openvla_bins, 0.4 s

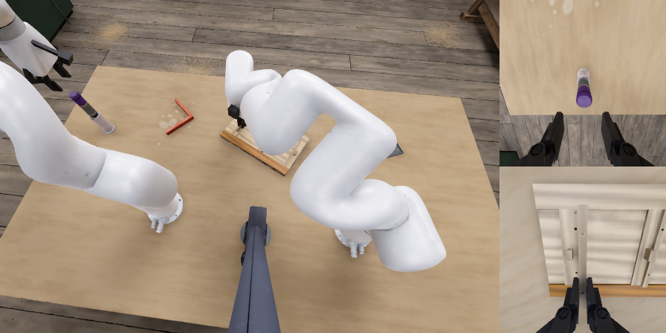R -29 -173 846, 0 42 91, 82 52 -24, 9. L -594 -273 684, 0 42 91, -12 90 -41, 50. Camera 785, 0 -41 -91

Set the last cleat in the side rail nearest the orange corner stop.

123 132 148 127 128 130 0 128 128 128 128 128 128 143
